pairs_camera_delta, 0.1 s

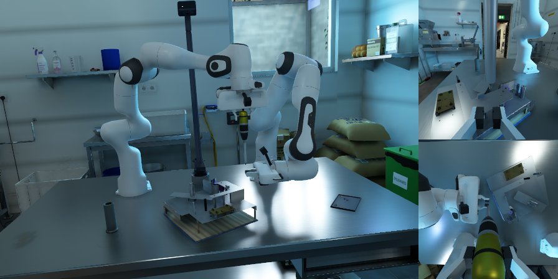R 138 -91 1239, 7 98 18, -99 9 -8, 35. L 164 141 1285, -100 6 0, -1 -20 98, 11. Camera 572, -6 -98 -20

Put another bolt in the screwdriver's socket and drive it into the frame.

R: position x=-14 y=+3 z=+0 rotation rx=+0.0 ry=+0.2 rz=+0.0 grip=-10 | L: position x=+11 y=+2 z=+1 rotation rx=+1.7 ry=-0.1 rz=-2.3 grip=+5
